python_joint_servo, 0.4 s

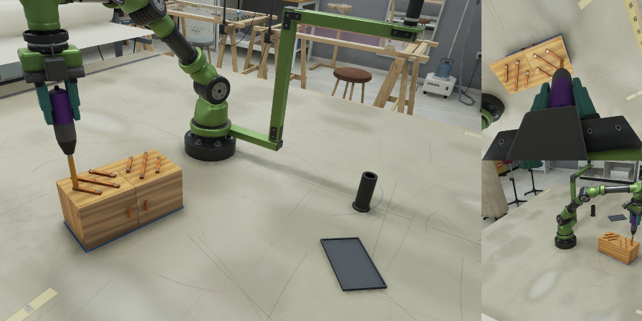R joints 23 37 45 55 -64 117 -91, 497 0 1051, 1 2 -100, 91 -43 0, 37. Camera 879 607 1348, -75 -42 -51, -52 85 6
arm.servo_j([0.396, 0.646, 0.778, 0.964, -1.109, 2.040, -1.591])
arm.gripper.move(0.037)

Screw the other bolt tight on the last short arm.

arm.servo_j([0.402, 0.649, 0.781, 0.975, -1.101, 2.024, -1.581])
arm.gripper.move(0.027)
